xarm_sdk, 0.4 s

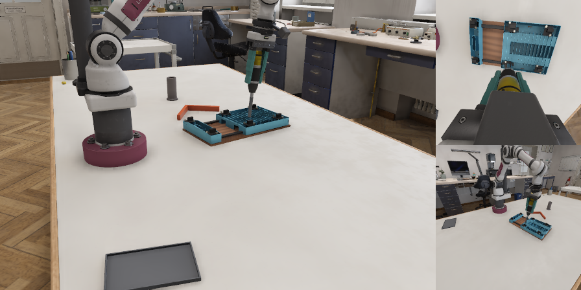R 429 15 932, -15 5 -99, 97 22 -13, 33. Camera -107 -1009 1186, 35 86 -38, 93 -38 0
arm.set_servo_cartesian([429.2, 15.5, 932.0, -172.3, -4.4, 102.1])
arm.set_gripper_position(353)

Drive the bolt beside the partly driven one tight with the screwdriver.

arm.set_servo_cartesian([423.5, 3.1, 936.7, -179.9, -6.1, 102.6])
arm.set_gripper_position(9)
